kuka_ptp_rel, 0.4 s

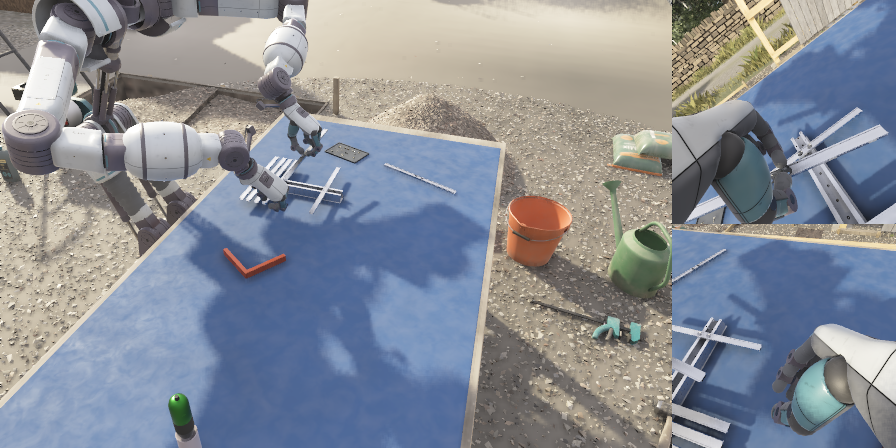R joints 80 64 -73 103 82 -54 48, 668 -270 121, -33 46 -82, 93 0 -38, 12, tips 21 42 153, 33 74 155, 9 74 154. L joints 108 33 -109 113 38 -67 90, 686 3 135, 2 0 -100, -99 11 -2, 1, tips 25 -42 134, 28 -71 136, 9 -56 78. Torso joints 488. Base. Camera 1231 -1429 968, -24 77 -59, 95 30 2

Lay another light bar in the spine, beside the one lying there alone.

R: PTP_REL {A1 0.03, A2 -0.01, A3 0.01, A4 0.04, A5 -0.03, A6 -0.04, A7 0.05}
R: GRIP(12.4)
L: PTP_REL {A1 -3.95, A2 -5.04, A3 -0.11, A4 -3.88, A5 -3.50, A6 -3.62, A7 6.07}
L: GRIP(0.4)
L: SET_thumb({thumb_x -1.0, thumb_y -0.6, thumb_z -0.7})
